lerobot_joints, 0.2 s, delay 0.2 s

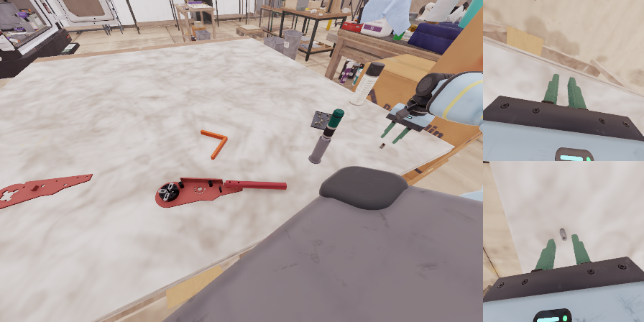R joints 140 97 -117 51 94 -82 41, 261 -823 54, 1 0 -100, 100 7 1, 32. L joints 126 87 -103 120 86 -82 30, 393 439 65, 0 0 -100, 7 100 0, 18. Torso joints 347. Base. Head -35 49. Camera 198 -45 485, 54 -38 -76, -57 -82 0
{"right_j1.pos": 140.3, "right_j2.pos": 96.6, "right_j3.pos": -117.0, "right_j4.pos": 50.9, "right_j5.pos": 93.6, "right_j6.pos": -82.3, "right_j7.pos": 40.7, "right_grip.pos": 29, "left_j1.pos": 125.7, "left_j2.pos": 86.7, "left_j3.pos": -103.0, "left_j4.pos": 120.0, "left_j5.pos": 85.9, "left_j6.pos": -82.4, "left_j7.pos": 29.6, "left_grip.pos": 17, "t1.pos": 347.3, "forward.pos": 0.0, "left.pos": 0.0, "turn_left.pos": 0.0, "pan.pos": -35.0, "tilt.pos": 49.1}

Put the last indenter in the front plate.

{"right_j1.pos": 140.0, "right_j2.pos": 96.3, "right_j3.pos": -117.6, "right_j4.pos": 50.5, "right_j5.pos": 94.2, "right_j6.pos": -81.7, "right_j7.pos": 40.3, "right_grip.pos": 29, "left_j1.pos": 125.7, "left_j2.pos": 86.7, "left_j3.pos": -103.0, "left_j4.pos": 120.0, "left_j5.pos": 85.9, "left_j6.pos": -82.4, "left_j7.pos": 29.6, "left_grip.pos": 17, "t1.pos": 347.3, "forward.pos": 0.0, "left.pos": -0.2, "turn_left.pos": 0.0, "pan.pos": -34.9, "tilt.pos": 49.1}
